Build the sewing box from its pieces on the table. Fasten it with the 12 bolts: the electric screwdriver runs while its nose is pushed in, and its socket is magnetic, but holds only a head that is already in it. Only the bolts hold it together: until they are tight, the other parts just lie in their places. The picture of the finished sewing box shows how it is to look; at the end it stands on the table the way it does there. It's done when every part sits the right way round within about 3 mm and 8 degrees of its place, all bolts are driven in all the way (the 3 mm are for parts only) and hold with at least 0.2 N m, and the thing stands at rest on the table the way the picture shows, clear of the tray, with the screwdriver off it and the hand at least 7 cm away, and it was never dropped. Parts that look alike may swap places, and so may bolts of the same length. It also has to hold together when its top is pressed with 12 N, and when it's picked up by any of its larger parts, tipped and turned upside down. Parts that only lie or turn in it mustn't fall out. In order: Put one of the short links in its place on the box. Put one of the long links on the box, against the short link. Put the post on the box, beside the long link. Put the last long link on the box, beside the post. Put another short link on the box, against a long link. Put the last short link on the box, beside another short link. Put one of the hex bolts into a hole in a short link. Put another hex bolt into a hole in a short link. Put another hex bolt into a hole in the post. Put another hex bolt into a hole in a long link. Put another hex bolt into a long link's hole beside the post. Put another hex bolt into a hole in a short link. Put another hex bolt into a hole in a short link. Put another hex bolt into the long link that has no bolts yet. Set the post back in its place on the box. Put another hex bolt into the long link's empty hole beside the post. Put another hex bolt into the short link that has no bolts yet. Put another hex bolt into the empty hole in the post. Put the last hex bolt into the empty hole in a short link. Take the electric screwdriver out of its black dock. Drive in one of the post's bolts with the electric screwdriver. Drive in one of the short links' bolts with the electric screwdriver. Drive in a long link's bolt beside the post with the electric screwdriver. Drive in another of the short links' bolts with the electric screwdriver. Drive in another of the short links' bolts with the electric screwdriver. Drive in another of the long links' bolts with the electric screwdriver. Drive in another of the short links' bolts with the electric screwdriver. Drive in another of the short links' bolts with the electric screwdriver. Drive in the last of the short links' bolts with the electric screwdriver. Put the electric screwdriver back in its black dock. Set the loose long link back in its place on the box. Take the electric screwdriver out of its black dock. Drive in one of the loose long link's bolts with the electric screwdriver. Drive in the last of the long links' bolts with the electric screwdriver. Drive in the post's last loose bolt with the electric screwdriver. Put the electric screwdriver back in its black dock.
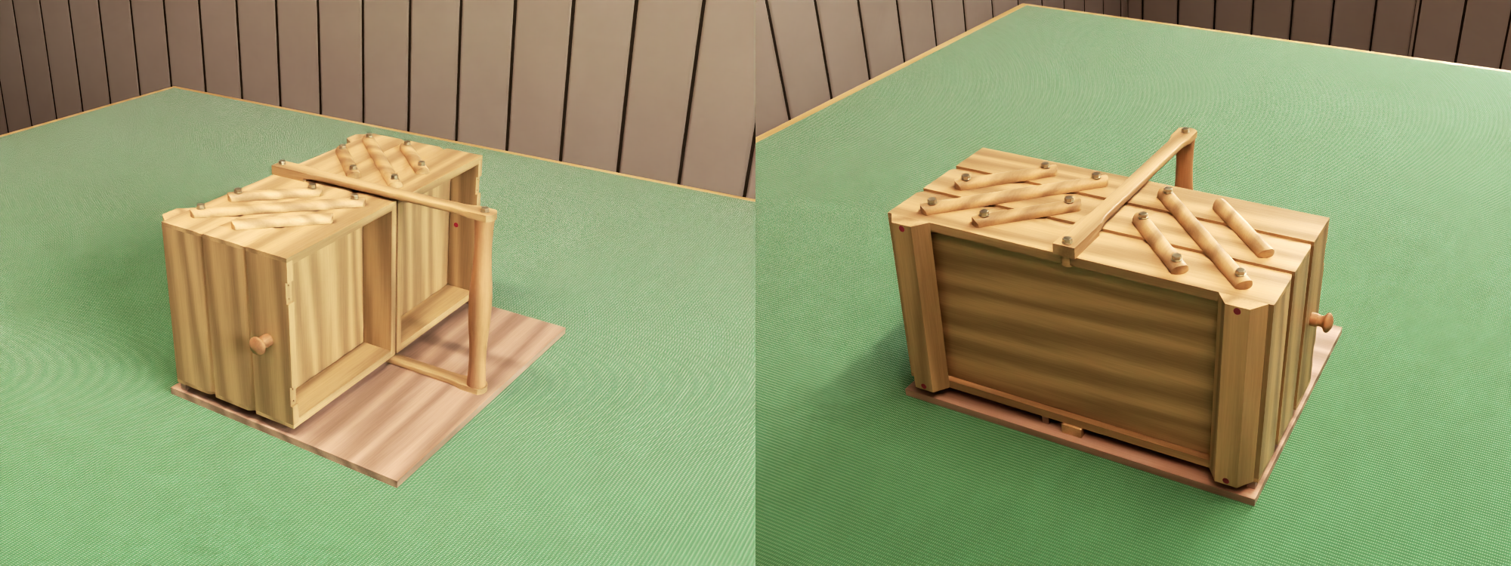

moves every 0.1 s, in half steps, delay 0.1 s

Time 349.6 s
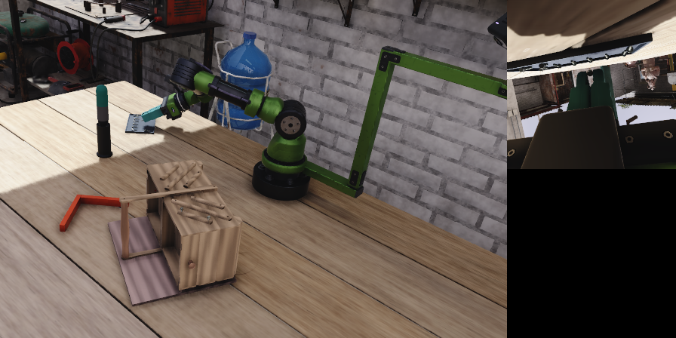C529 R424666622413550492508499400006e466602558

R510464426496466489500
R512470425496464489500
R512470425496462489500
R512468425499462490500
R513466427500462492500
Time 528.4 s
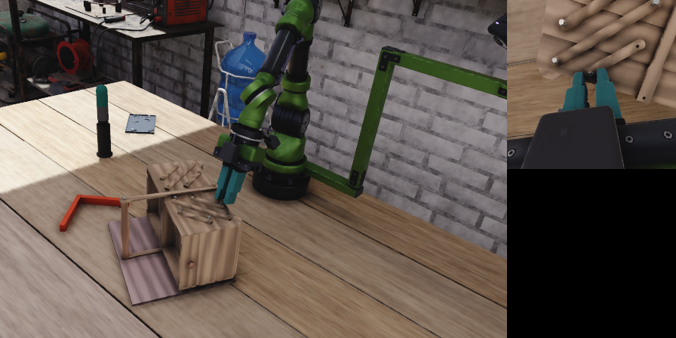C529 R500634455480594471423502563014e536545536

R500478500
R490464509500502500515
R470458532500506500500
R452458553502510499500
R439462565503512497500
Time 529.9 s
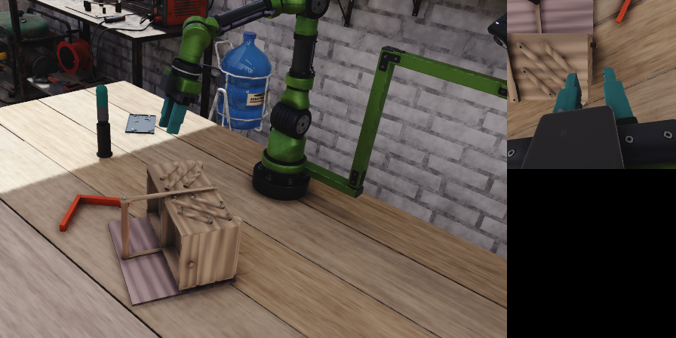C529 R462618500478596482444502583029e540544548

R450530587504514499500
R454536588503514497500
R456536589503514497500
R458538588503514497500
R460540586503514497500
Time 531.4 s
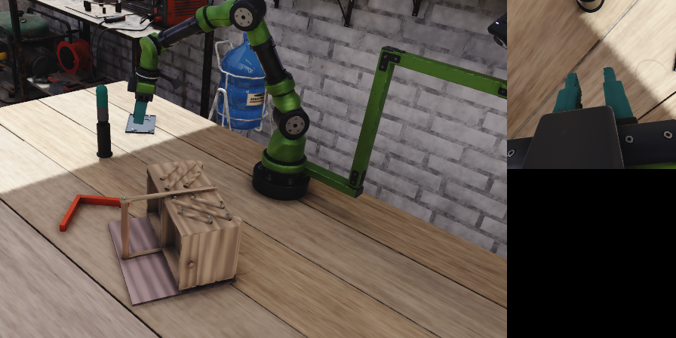C529 R430647571483598496478501598029e504553542

R476538591501514497500
R476538591503512497500
R477536593503512497500
R477534593501514497500e446554536
R479534593501514497500e442566529
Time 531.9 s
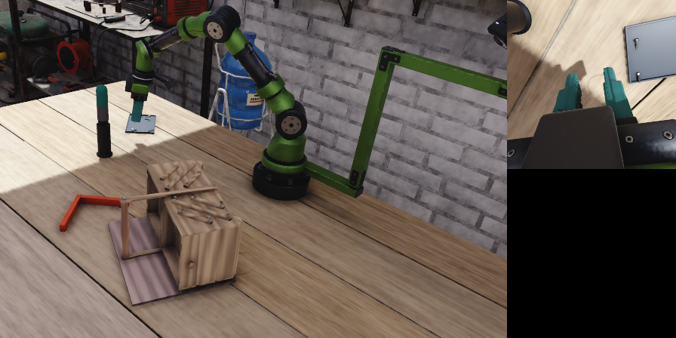C529 R423657596486599499490500600029e488565552

R480536592501512497500e441576527
R483536593501512497500e447582533
R486532588502512499500e455582537
R488526575502510499500e467574535
R491522557502508499500e478562530
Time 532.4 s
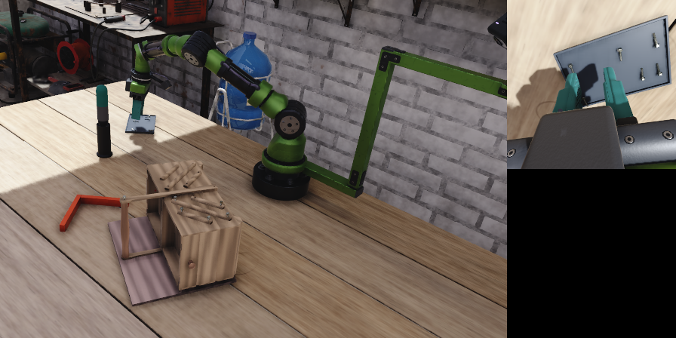C529 R419666620489599501502500600029e474585561

R495516539
R497510524500502500500e494526514
R497504509500502500500
hold
hold
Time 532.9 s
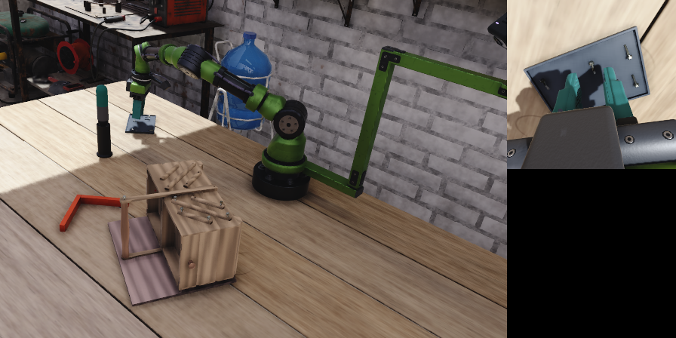C529 R418669628489599501505499600029e470596566

hold
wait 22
R500500500500498500482
R494504502500494500500
R488510502500492500500
R486514502500490500500e494526508
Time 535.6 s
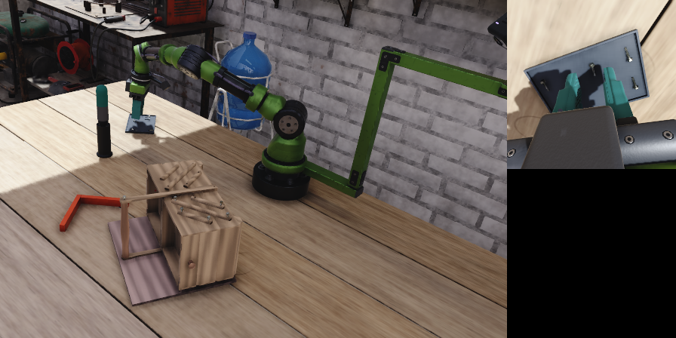C529 R417669628489599501502499600029e470596567

R486512502500488500500
R490512501500490500500e495522504
R494512502
R496512499
R498510501e494512495
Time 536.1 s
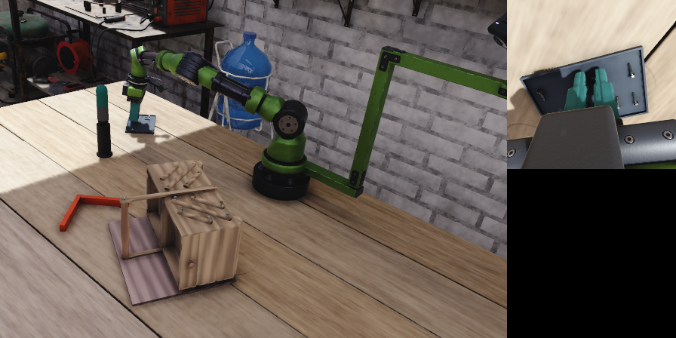C529 R414673628490599500495499600011e469602568

R500510500
R499510498e494514494
R500506500
hold
hold
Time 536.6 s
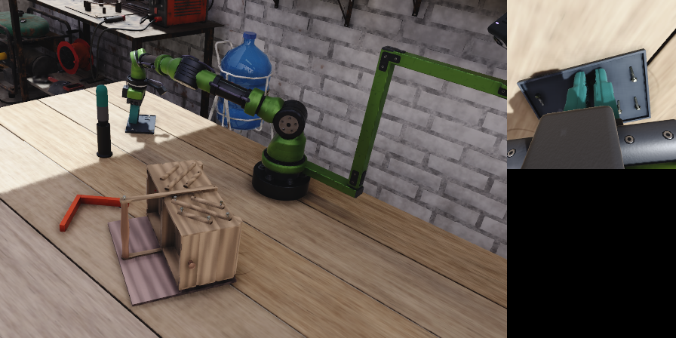C529 R414675628489599500495499600011e468605567

R500502500500500500489
hold
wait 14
R500500500
R500490500
R502482499500504500500
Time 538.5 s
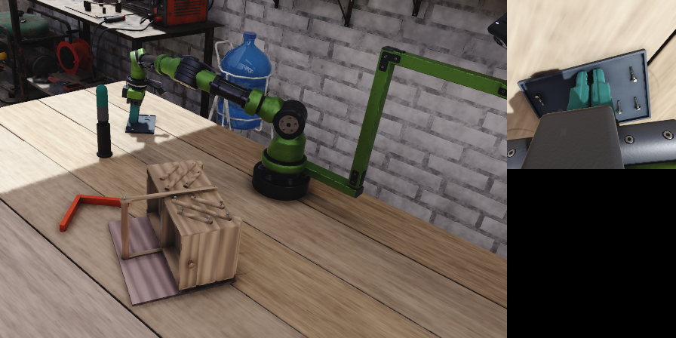C529 R414675628489599500495499600006e468604567

R503482495499514498500
R503490489499522498500
R502496485499528496500
R503498484498532494500
R505500484498534494500
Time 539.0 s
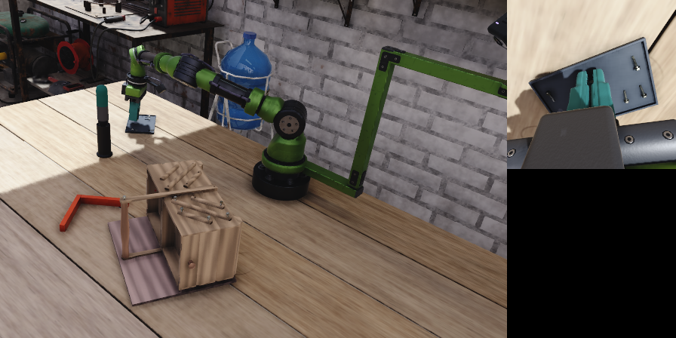C529 R414672626491600501510500600006e468603565

R505500482498536494500
R503500482498536494500
R503502482496534495500
R503502484497534497500e495512485
R503500484497532497500
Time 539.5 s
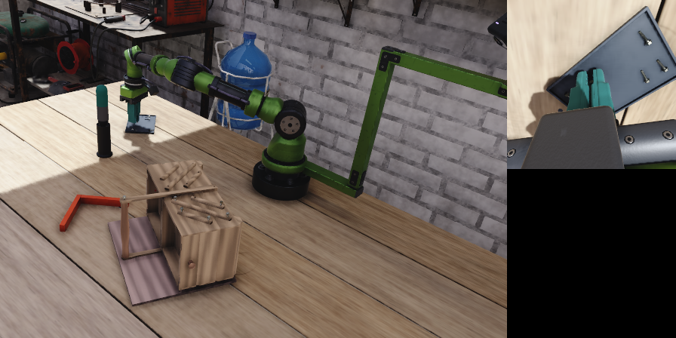C529 R416672621497600501541500591006e466604561

R502498485497526497500
R503498489497520497500
R502500493499514498500
R501502496499510498500
hold
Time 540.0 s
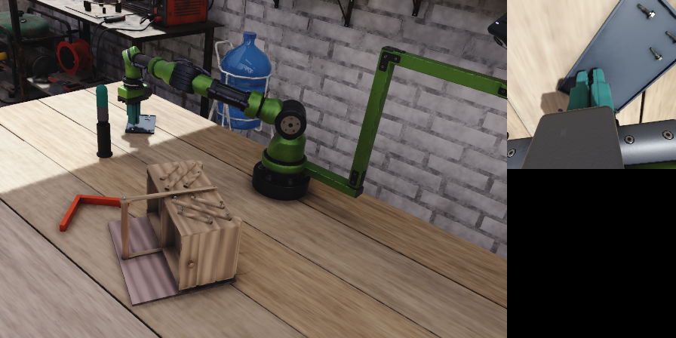C529 R416671618499600499561501580006e466606558

R502500499
hold
hold
hold
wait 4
Re504484505
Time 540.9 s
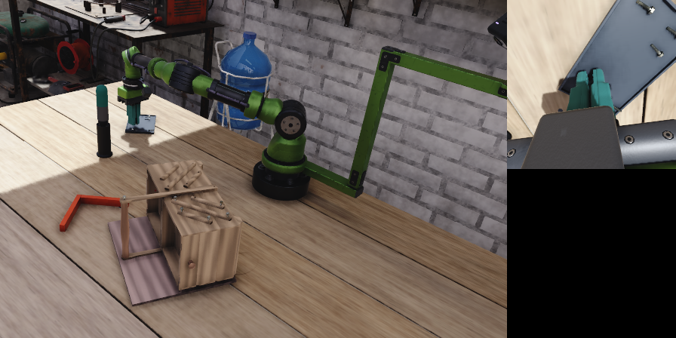C529 R416672618500600499562501578006e466606558

Re507472510
Re510468513
Re511472515
Re510476513
hold
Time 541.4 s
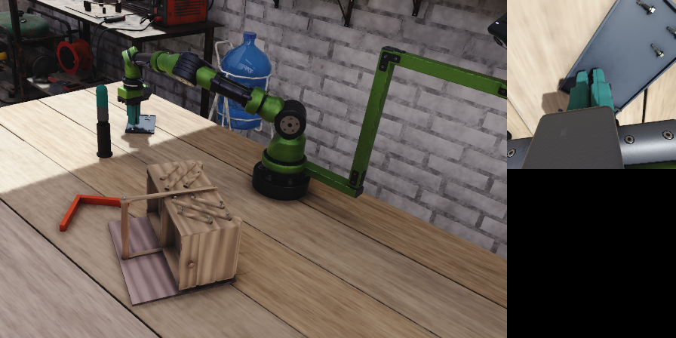C529 R416672618500600499562501578006e468600561

hold
hold
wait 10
R500500500501502502500
R498500501501508502500
R498500501500516500500
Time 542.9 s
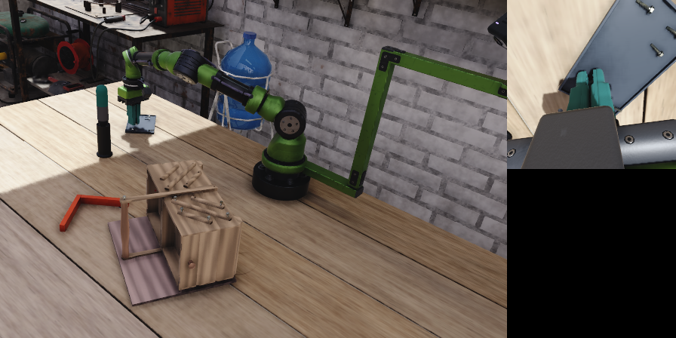C529 R416672618499600499563501577006e468598562

R500500500502526499500
R500500500503532501500
R500500500503536501500
R501502502503538501500
R500500500503538501500
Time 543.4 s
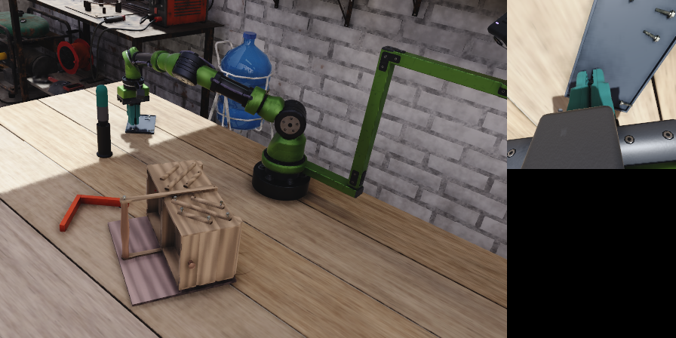C529 R416672618499600501582500558006e468599560

R500500500503538501500
R500500500503538501500
R500502500500538500500
R501500502500538500500
R501500502500538500500
